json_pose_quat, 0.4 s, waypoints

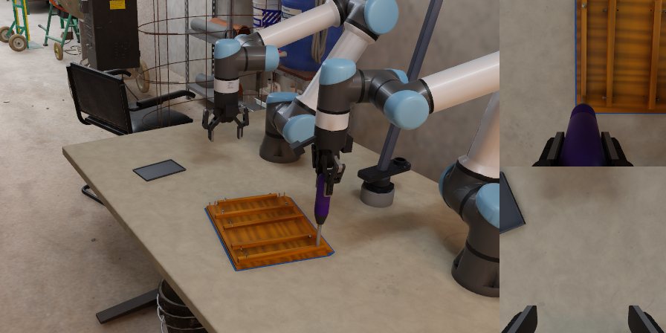R 332 -354 910, 0 0 -100, -97 26 0, 83. L 349 133 965, 0 -1 -100, -26 -97 1, 36. Camera 1157 989 1547, -51 -75 -43, -83 55 4
{"right": {"position": [0.332, -0.354, 0.910], "rotation": [0.000, 0.609, -0.793, -0.001], "gripper": 0.083}, "left": {"position": [0.349, 0.133, 0.965], "rotation": [0.003, 0.992, -0.129, 0.000], "gripper": 0.036}}

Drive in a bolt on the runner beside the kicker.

{"left": {"position": [0.348, 0.133, 0.962], "rotation": [0.002, 0.992, -0.130, -0.001], "gripper": 0.026}}
